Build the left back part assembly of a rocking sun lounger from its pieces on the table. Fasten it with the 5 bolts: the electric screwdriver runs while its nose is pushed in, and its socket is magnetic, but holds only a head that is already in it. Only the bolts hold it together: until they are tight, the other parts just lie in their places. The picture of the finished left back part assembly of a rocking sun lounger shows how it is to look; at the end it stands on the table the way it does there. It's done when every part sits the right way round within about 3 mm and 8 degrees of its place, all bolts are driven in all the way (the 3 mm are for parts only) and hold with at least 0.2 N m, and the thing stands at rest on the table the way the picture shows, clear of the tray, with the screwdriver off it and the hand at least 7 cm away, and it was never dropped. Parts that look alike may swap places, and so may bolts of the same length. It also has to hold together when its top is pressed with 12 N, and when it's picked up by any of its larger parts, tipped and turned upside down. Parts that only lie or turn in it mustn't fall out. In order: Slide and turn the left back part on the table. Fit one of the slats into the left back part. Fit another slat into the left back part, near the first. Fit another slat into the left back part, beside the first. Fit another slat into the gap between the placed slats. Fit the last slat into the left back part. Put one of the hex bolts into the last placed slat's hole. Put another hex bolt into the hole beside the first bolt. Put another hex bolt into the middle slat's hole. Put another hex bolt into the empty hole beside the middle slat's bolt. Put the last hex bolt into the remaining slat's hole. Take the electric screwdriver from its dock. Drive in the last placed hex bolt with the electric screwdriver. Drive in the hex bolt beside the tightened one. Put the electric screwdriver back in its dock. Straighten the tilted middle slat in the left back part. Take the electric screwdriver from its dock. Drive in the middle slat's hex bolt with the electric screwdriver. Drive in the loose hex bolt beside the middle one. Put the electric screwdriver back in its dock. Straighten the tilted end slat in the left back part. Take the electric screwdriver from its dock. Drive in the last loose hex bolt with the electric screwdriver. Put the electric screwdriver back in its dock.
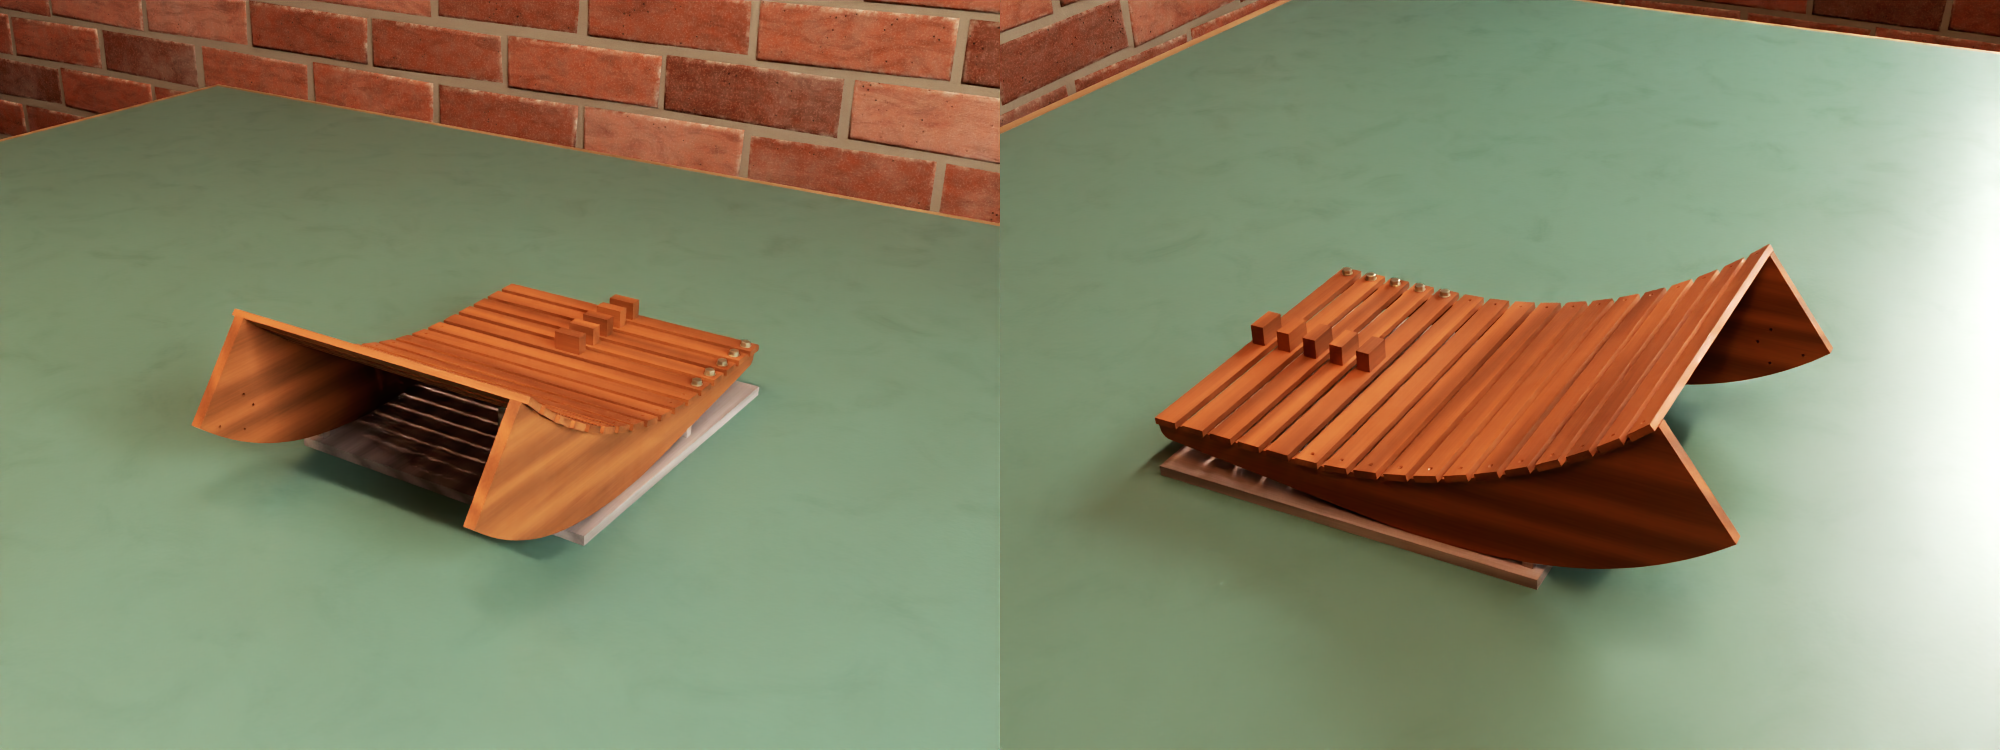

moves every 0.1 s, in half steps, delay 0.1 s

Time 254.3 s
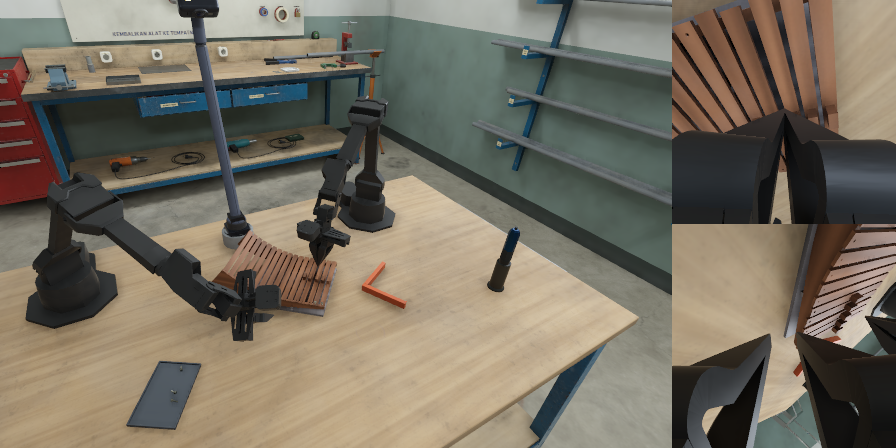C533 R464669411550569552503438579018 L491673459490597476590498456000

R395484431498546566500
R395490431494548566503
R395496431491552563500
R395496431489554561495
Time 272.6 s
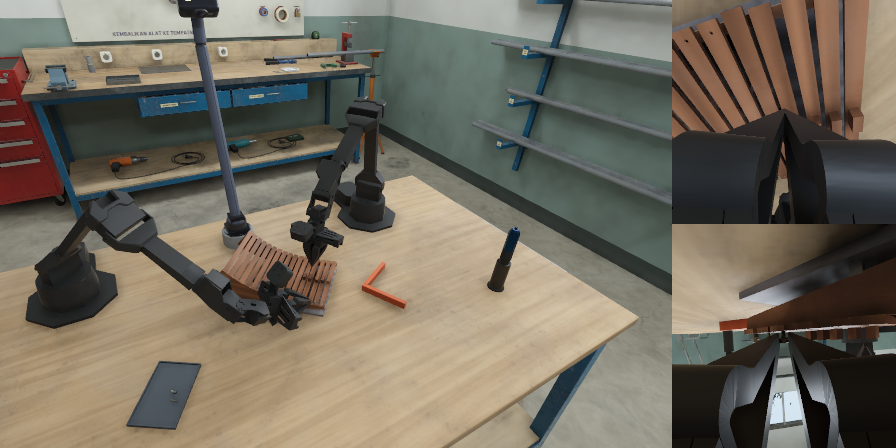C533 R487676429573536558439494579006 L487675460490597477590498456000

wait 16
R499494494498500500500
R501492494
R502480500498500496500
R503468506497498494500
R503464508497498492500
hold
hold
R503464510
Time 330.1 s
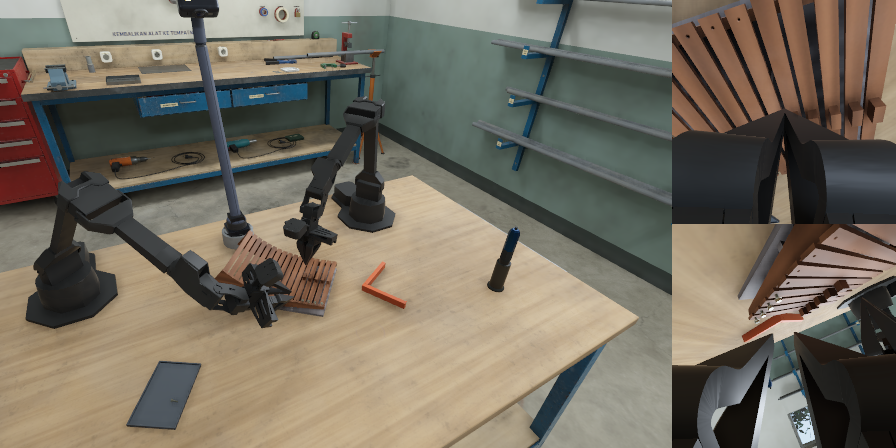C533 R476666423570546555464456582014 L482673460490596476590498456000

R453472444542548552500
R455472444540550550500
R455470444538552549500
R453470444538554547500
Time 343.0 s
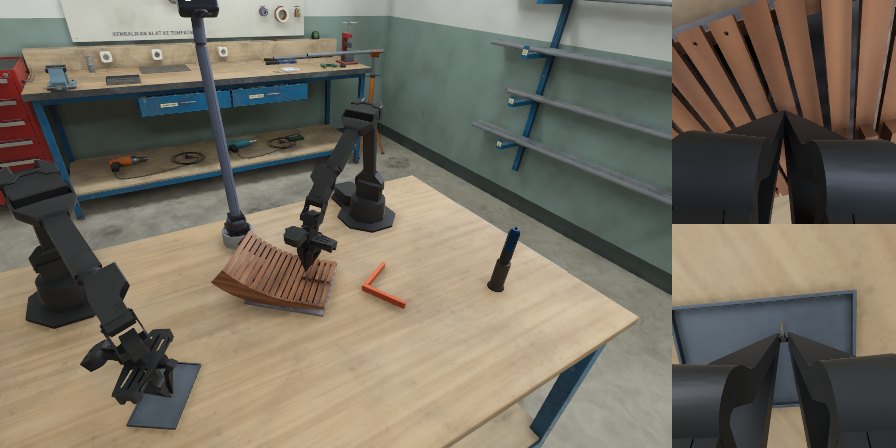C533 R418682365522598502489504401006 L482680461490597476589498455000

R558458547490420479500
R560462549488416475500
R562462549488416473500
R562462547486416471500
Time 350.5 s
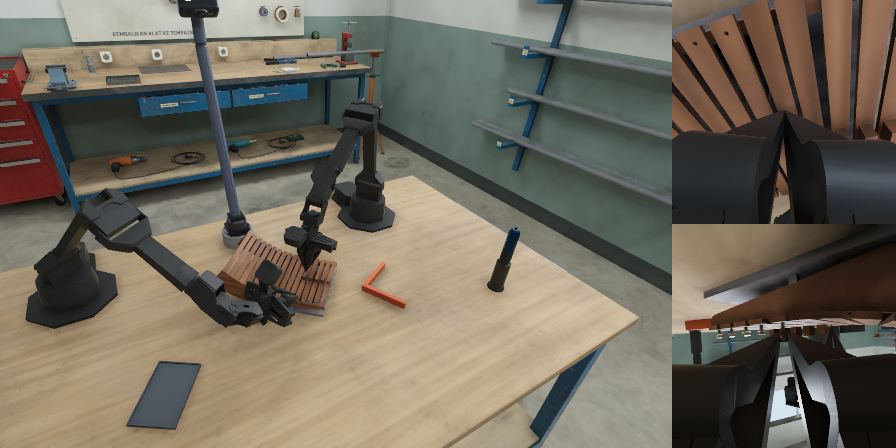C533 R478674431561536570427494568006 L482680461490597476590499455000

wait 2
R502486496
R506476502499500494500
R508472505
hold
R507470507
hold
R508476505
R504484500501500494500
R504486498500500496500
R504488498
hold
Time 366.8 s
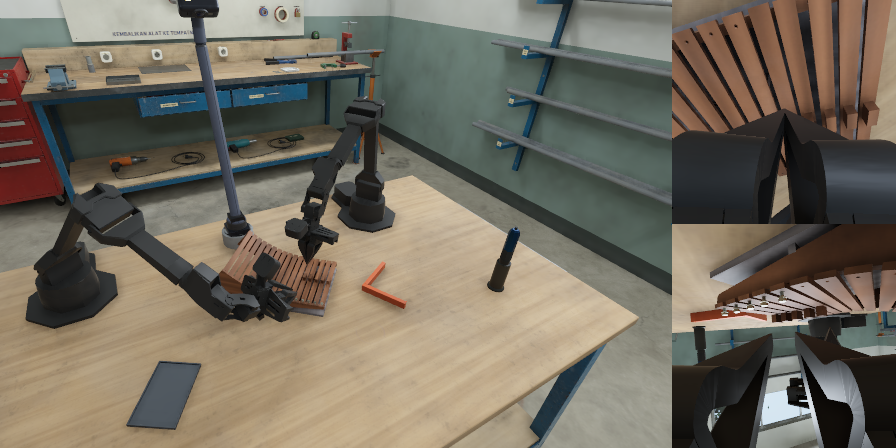C533 R478667429563539567430491571017 L484672461490597476591499458000

R519454580487544535500 L611420493500462504500
R518458590485548537493 L637426496502454504514
R519454580484546529500 L647430496502450504508
R523448564480542520495 L645430494501446506516
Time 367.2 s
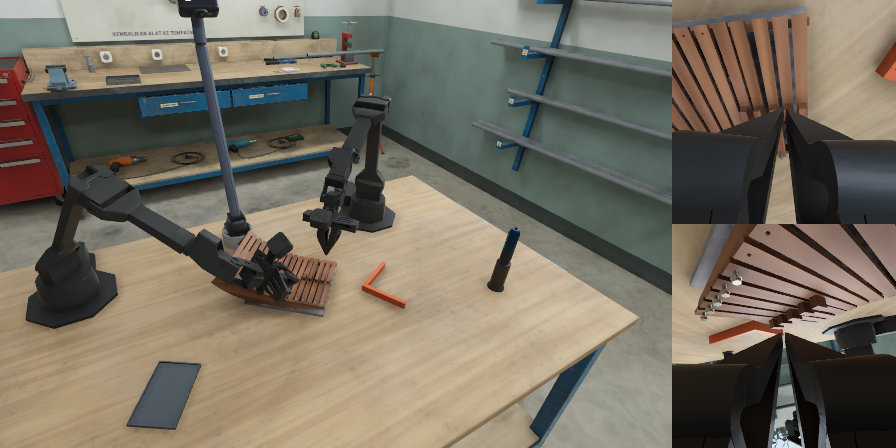C533 R480667440565556551450481585002 L500663461494597477597500474007

R522452550481538512500 L643430492500446504500
R523458542481534508500 L643430494500446504527
R525466540483530507500 L645426490498446502500
R525478538483528507500 L649424489496444502522
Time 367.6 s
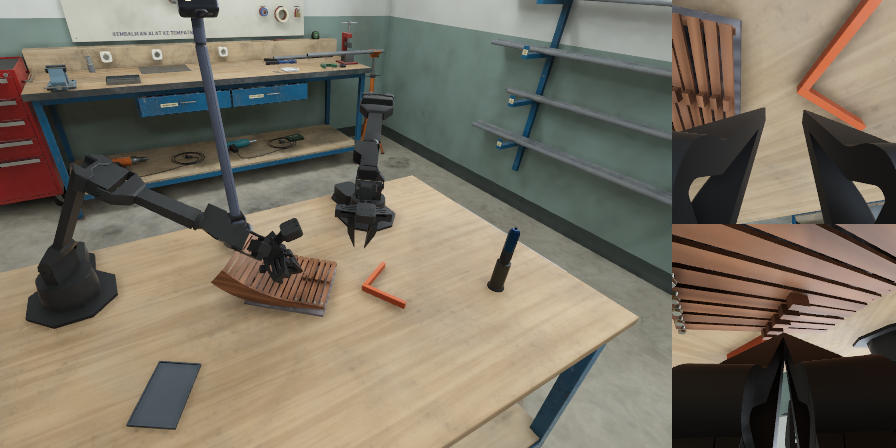C533 R481668448564570531474482595000 L522656461499598480600501503031

R523484540485526507500 L649428489496444502500
R521490540485528509500 L647434490498446500511
R520490544485530509500 L649438493498446500500
R520484546485532509500 L649442495498446498500
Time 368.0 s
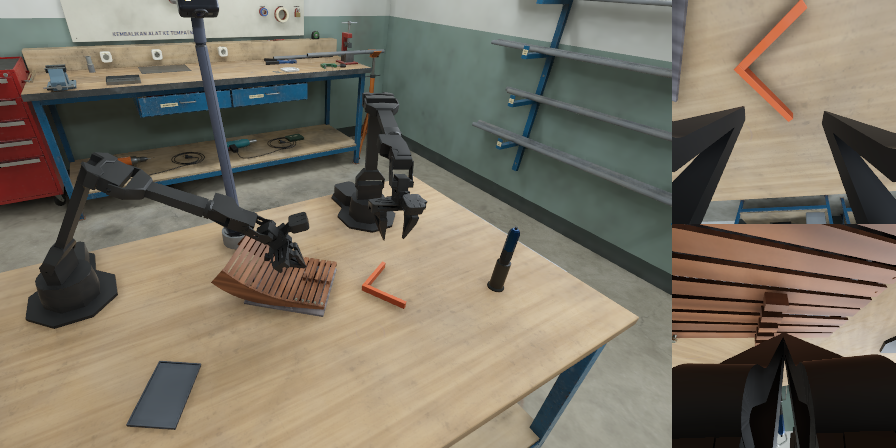C533 R483670455561578513496486599000 L548648461505598483594501535055

R522482552485536507500 L651448497498448498500
R522482554485540507500 L653448495496448496500
R518494548488534505500 L653448495496450496500
R513510535490520501500 L655448495494450496504
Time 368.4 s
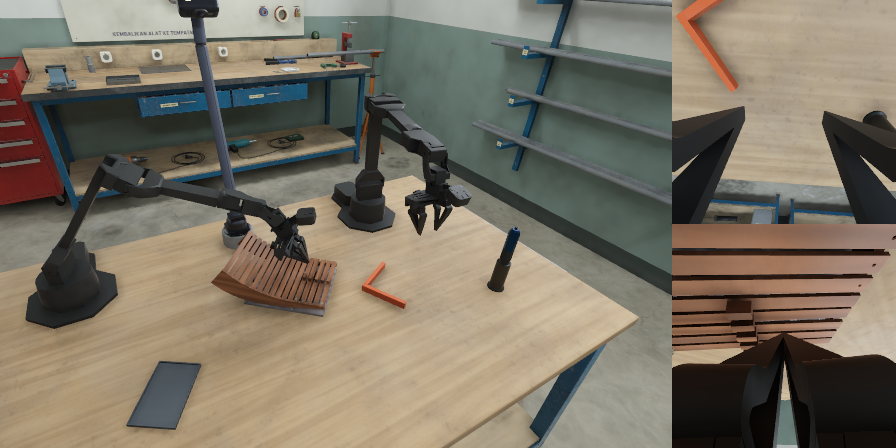C533 R484672462556583495519493598000 L571642462510599486580500560055

R510510519 L653448495495454494500
R510500505 L653448495495454494500
R512484503501502494500 L651444495495458492497
L653440495495460492500
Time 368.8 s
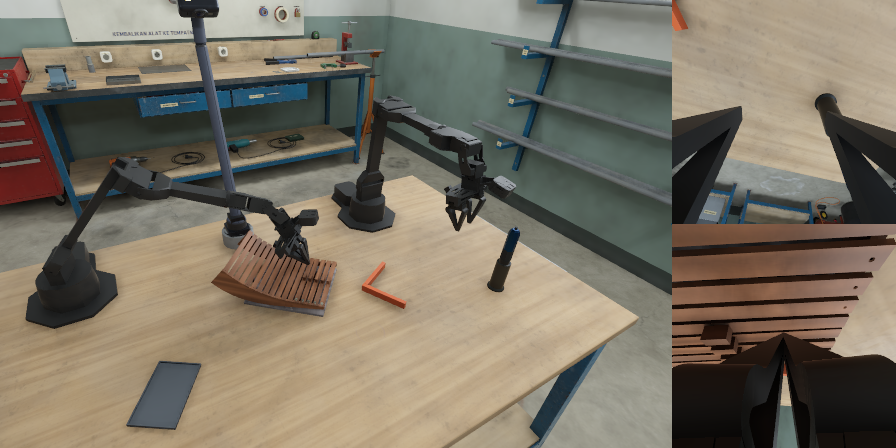C533 R484676464555583491522496597000 L594637462515598489563499577057

L651440497493462491500
R510474505 L644446500493464491500
L612472503495472494500
L574502502496482496500
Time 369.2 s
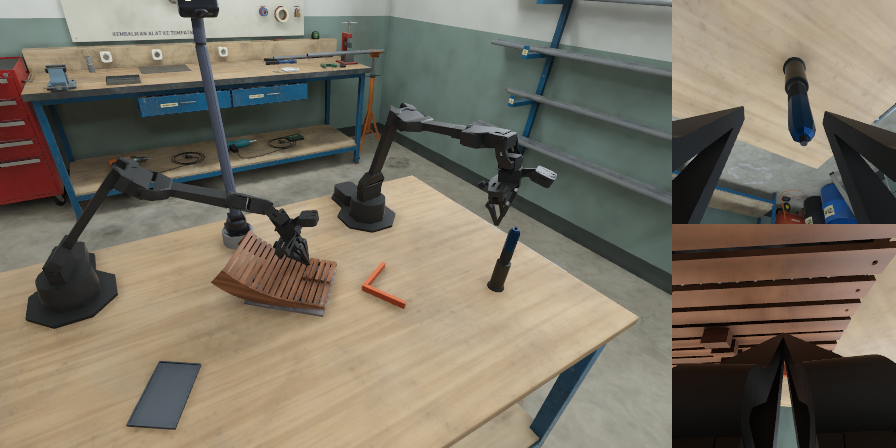C533 R484677464554584490522497597000 L616631462520598492547498588056

L538514501
L516506495496496496500
hold
hold
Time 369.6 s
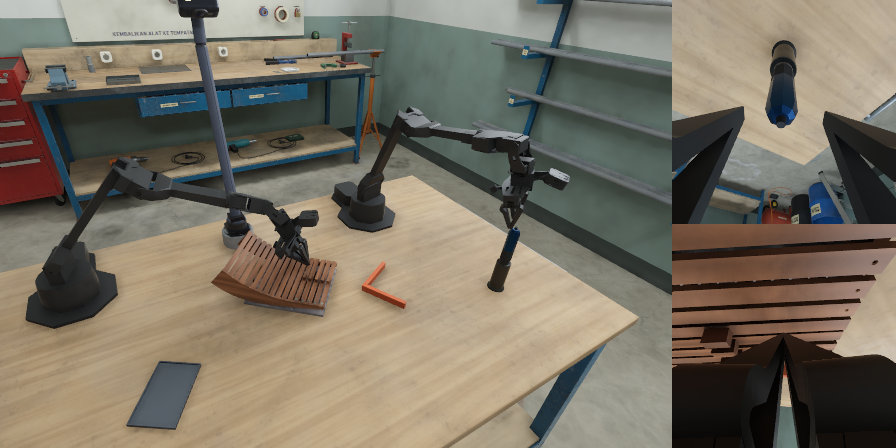C533 R484677464554584490522497597000 L620634462521597492545498589056

hold
hold
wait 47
R510476505 L500488500498496498500
R510484505 L501488494496490498500
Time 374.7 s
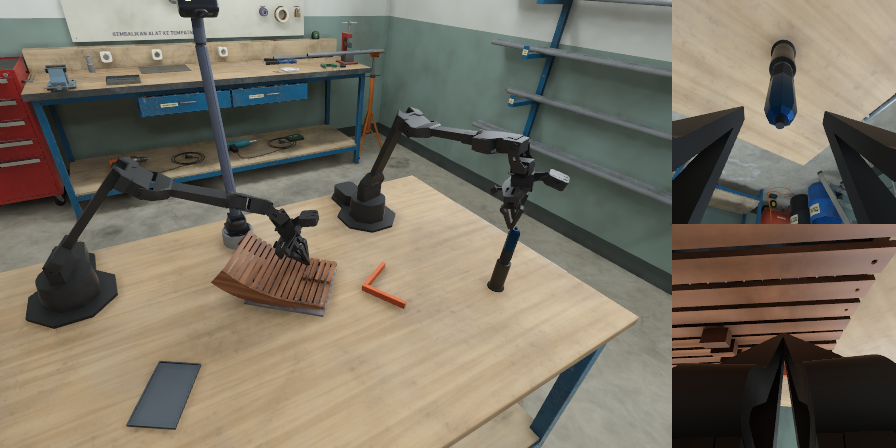C533 R484677464554583490522497597000 L620634462521597492544498590056

R509492507 L499488490496480498500
R509496507 L499492486494470498500
R506496504 L499496484494464496500
R504496504 L501502486494460496500
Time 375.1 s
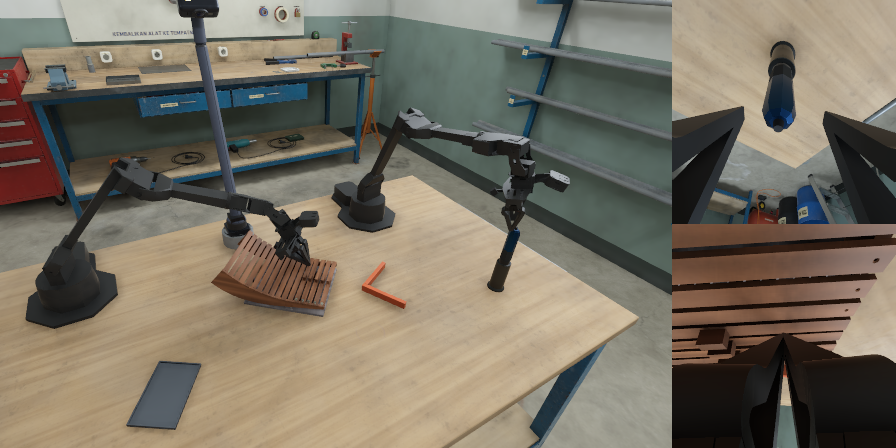C533 R485678464555583491523496597000 L620636462521598495533498594056

R500498504500500498500 L505510488496462496500
R500500500 L509522493496468496500
R498500498500502500500 L510532495498478496500
R496504498500502502500 L512538497
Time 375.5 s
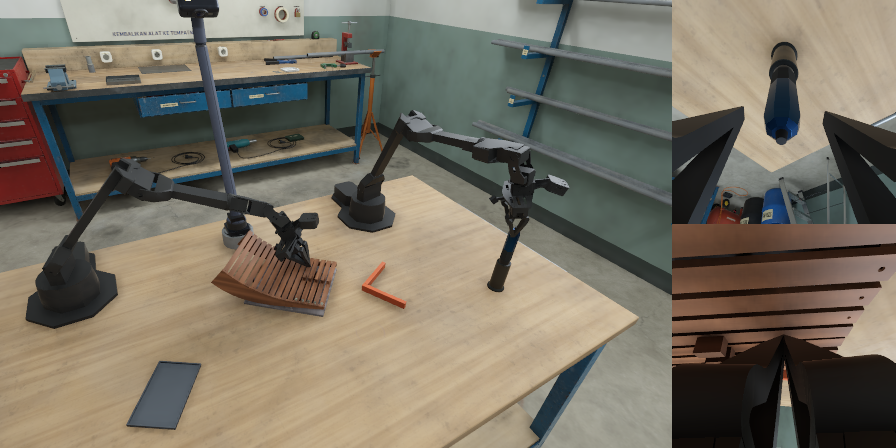C533 R485679464555583491523496597000 L621640461522598498515498599056

R494508498 L512542499
L512538499
R494506498 L512530499
R496502498500500502500 L512518501
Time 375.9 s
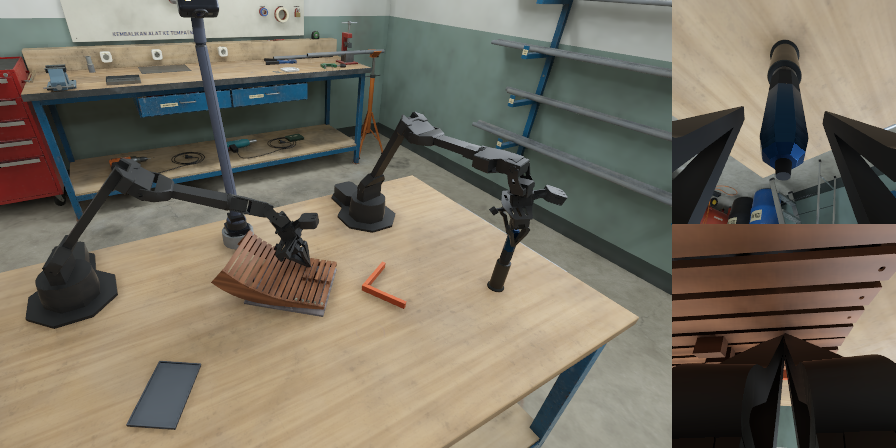C533 R485679464555583490523496597000 L622647461522597500510498599056

R498498498
R498496498
hold
R498496498500500500500
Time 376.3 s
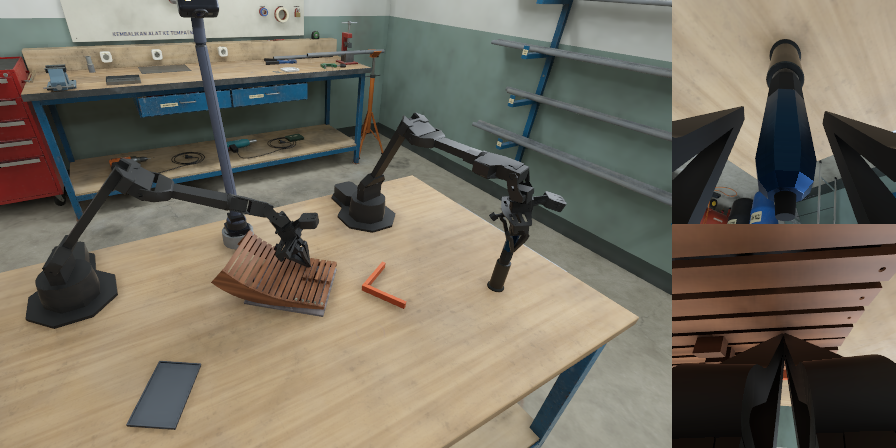C533 R485679464555583490523496597000 L623650460522597500511498599056

L506490502498498498460
L506490502498498498460
L506490502498498498460
L506488502498498498460
L506488502498498498463
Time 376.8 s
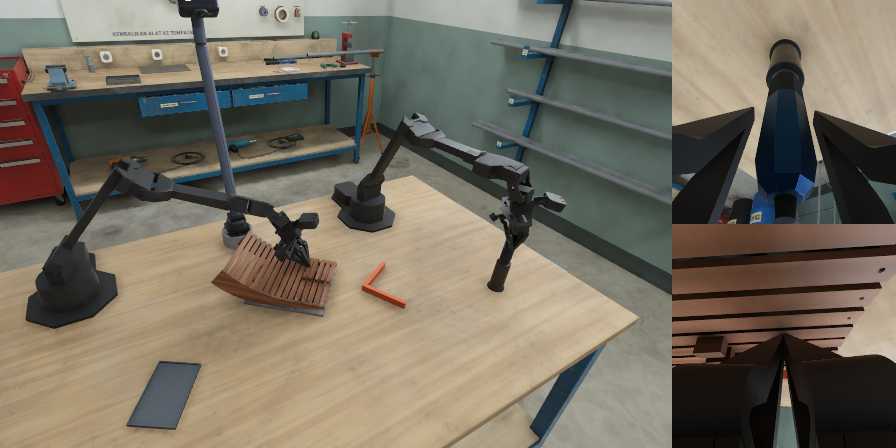C533 R484679464555583490523496597000 L623651460522597500511498599037

hold
hold
hold
hold
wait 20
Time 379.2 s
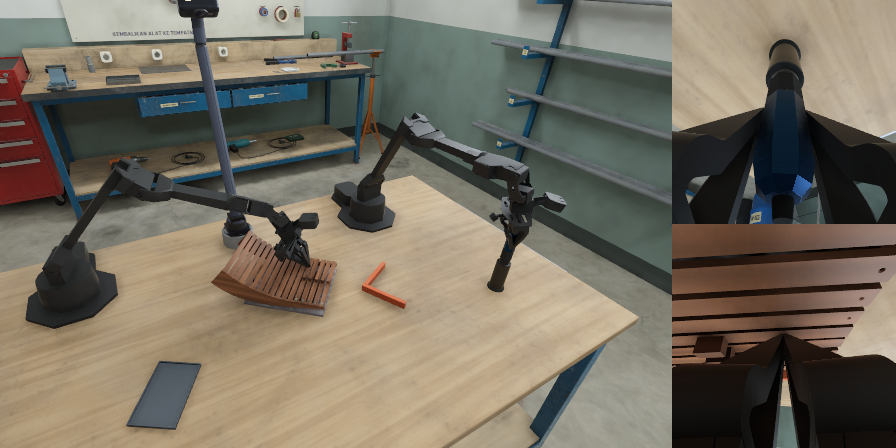C533 R485679464555583490523496597000 L623651460522597500510498599028

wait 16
L504484502
L504460498496498496500
L502430496492500495500
L502400496
L502378494492500495500
L502362494
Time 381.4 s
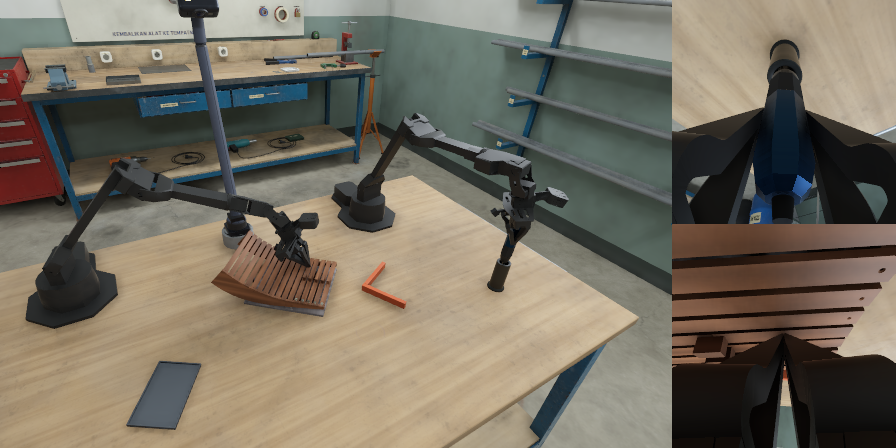C533 R485679464555583490523496597000 L623643460522598500510498599028

L496358496
L466370495496508496500
L428386494496520498500
L391418485496534498500
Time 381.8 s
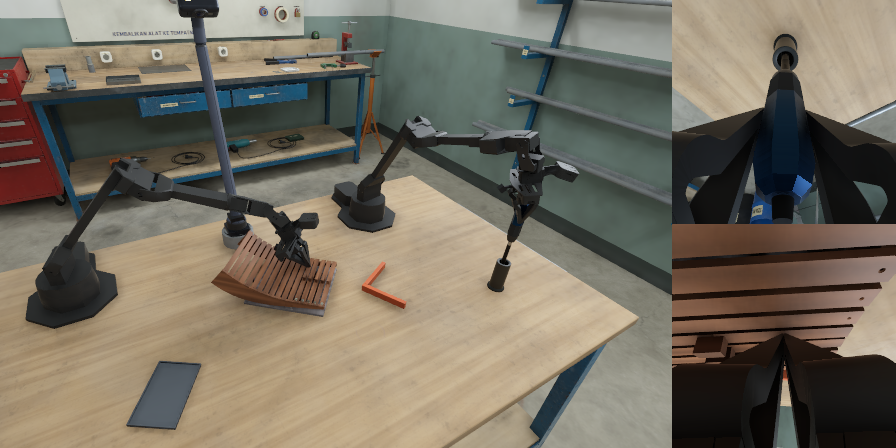C533 R485679464555583490523496597000 L620628460521598501512497599028

L366436475494544499500
L352450473492550499500
L348466473494552501500
L347472477494554501500
